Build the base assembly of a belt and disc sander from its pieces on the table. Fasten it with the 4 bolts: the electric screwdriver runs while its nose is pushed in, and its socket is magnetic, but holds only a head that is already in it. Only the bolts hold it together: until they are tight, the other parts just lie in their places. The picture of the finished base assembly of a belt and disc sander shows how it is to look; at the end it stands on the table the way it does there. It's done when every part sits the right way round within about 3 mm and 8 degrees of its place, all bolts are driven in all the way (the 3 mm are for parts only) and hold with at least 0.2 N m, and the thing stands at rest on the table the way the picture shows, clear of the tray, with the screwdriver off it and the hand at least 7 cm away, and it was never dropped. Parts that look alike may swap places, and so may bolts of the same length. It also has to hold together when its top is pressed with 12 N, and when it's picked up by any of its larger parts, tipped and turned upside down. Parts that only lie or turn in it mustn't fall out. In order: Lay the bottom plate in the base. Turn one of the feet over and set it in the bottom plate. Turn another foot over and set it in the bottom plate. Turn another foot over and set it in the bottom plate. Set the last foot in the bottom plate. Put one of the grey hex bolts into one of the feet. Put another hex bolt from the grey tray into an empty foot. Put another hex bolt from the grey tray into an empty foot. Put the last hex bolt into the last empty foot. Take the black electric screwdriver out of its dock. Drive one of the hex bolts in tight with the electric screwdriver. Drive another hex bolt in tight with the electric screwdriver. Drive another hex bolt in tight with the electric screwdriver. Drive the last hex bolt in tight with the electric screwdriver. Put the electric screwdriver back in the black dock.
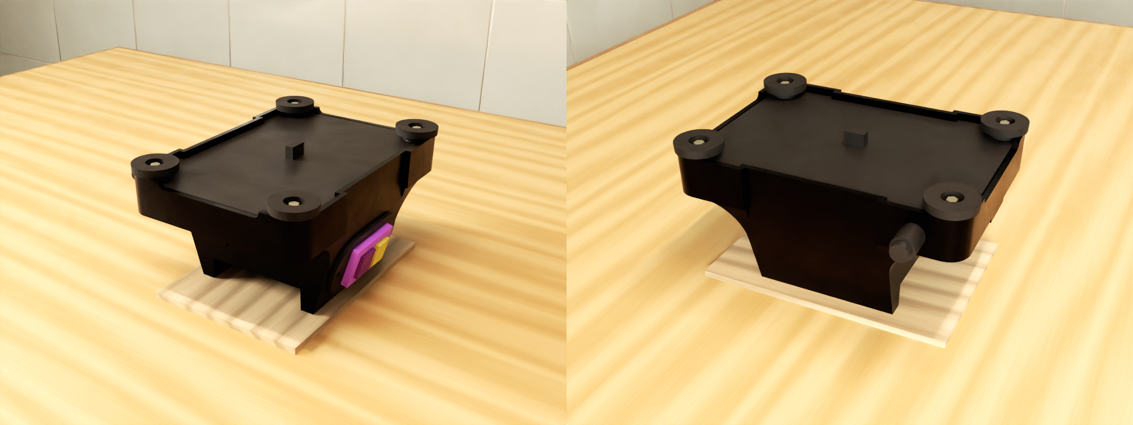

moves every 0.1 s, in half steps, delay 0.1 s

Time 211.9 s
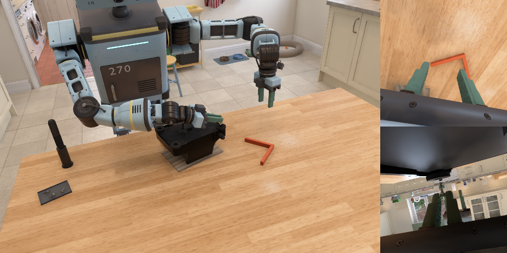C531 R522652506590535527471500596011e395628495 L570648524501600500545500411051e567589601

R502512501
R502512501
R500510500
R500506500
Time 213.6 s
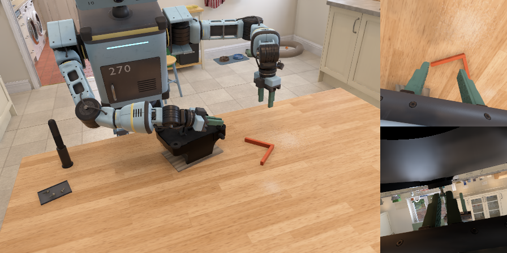C531 R522655506590534527471500596011e396630497 L570648524501600500545500411051e567589601

hold
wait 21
R499500497
R497498497
hold
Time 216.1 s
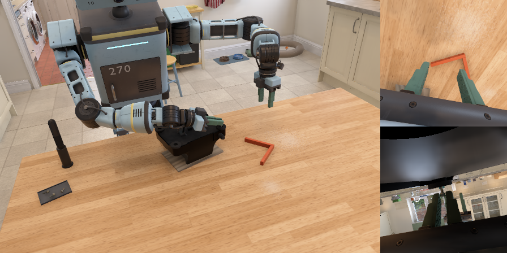C531 R522655506590534527471500596011e396630497 L570648524501600500545500411051e567589601

hold
R502500501
R502502501
hold
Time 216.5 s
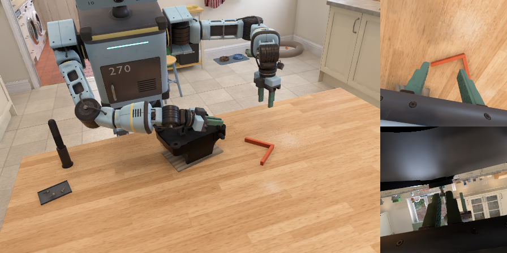C531 R522655506590534527471500596011e395630497 L570648524501600500545500411051e567589601

R500502500
hold
hold
R500502500499500502500
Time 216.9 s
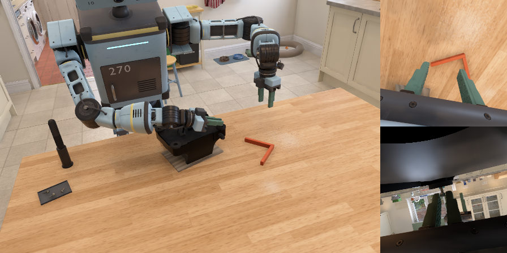C531 R522655506590534527471500596011e396631498 L570648524501600500545500411051e567589601

hold
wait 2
R500502500
R500504500
R500504500
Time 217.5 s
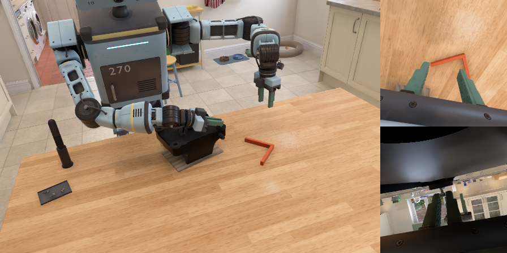C531 R522655506590535527471500596011e396630497 L570648524501600500545500411051e567589601

R500504500
R500504500
hold
R500502500
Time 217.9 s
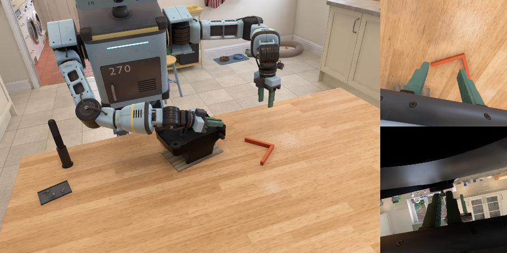C531 R522656506590535527471500596011e396631498 L570648524501600500545500411051e567589601

R502504501
hold
R500502500
hold
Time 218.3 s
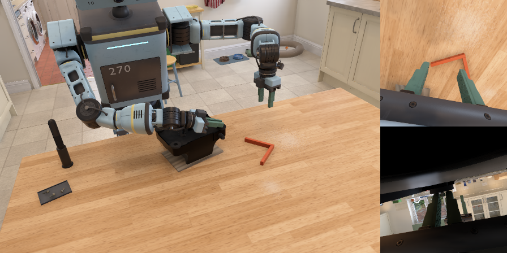C531 R522657506590535527471500596011e396631498 L570648524501600500545500411051e567589601

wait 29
R500500500500500500515
R500500500500500500511
hold
hold
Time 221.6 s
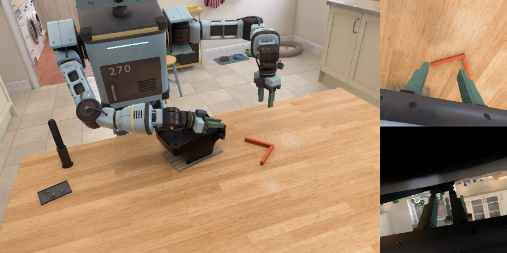C531 R522657506590535527471500596022e396631498 L570648524501600500545500411051e567589601

R498494499
R492478497
R475468492490496499500
R451468483466488499500
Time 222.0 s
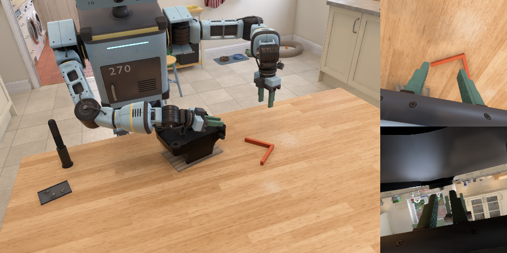C531 R521654505590535527471500596022e395630497 L570648524501600500545500411051e567589601

R426472475447478501500
R411474470436470502500e425448446
R405480470430466500500
R403482470429462499500
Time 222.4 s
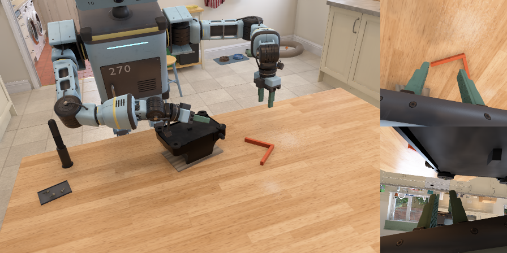C531 R505648500585545526456537582022e383622487 L570648524501600500545500411051e567589601

R403484470430460502500e424444470
R405486470432456502500
R404488472434454503500
R400494471435452506500
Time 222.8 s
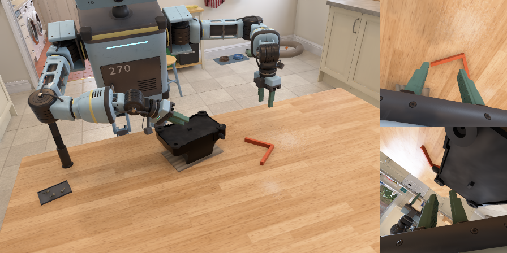C531 R484645493578558523438569537022e366611480 L570648524501600500545500411051e567588601

R401494467437450504500
R402494465439446505500e431460498
R400498464441444506500
R398502466443442506500
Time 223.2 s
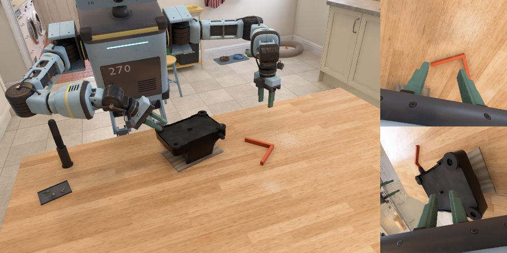C531 R463643486568570520433571478022e350603479 L570648524501600500545500411051e567589601

R396506465447440508500
R396508465449438508500e435476516
R396514465451436509500
R398518466451436509500
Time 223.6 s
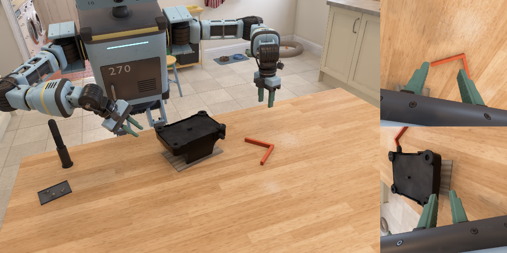C531 R440645479556581517452549427022e335597482 L570648524501600500545500411051e567589601

R401522467455434508500
R401526467458432511500e452488524
R401530467460432512500
R401532469463430511500
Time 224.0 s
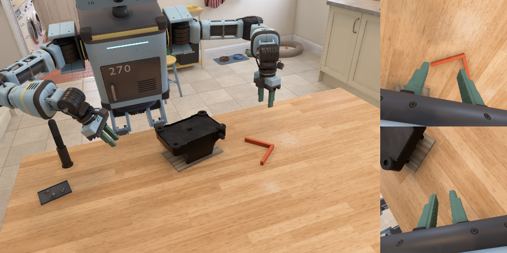C531 R419650471543589513493517402022e323595487 L570648524501600500545500411051e567589601

R400538471466428512500
R403538470468428513500e465494524
R406542471470426515500
R408544471472426516500
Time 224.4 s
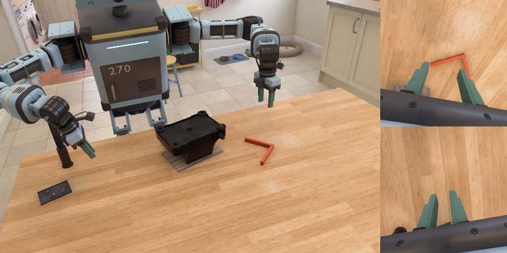C531 R397658465530595509544495410022e313594493 L569648524501600500545500411051e567588601

R411546470476426515500
R409548470480424516500
R411548470482424517500
R416548474486428516500e488500511
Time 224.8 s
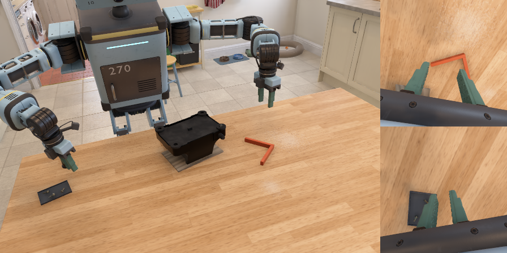C531 R378668458515599505586490449022e308595497 L570648524501600500545500411051e567588601

R431550479490434516500
R453550484491444514500
R473548491494458511500
R489538496496476507500
